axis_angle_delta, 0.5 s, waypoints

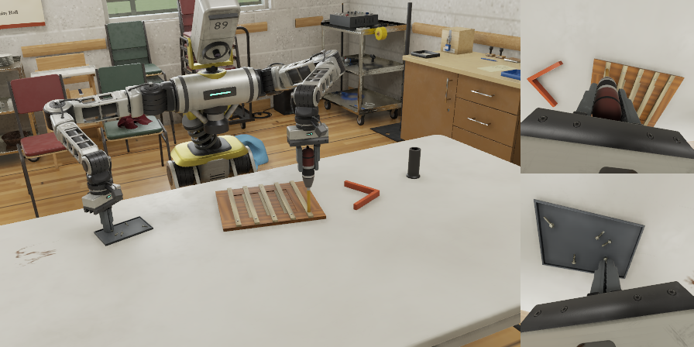R 335 -452 15, 0 0 -100, 62 -78 0, 2. L 534 114 167, 1 0 -100, -26 -97 0, 36. Base. Camera 1744 -518 734, -85 34 -39, 39 92 -5

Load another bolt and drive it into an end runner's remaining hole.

right position: 0.0 0.0 -0.1; rotation: 0.15 0.98 -0.10 0.2; gripper: 0.0
left position: 0.0 0.1 -0.5; rotation: 0.96 -0.13 -0.25 0.1; gripper: 0.0
base: 0.0 0.0 0.0
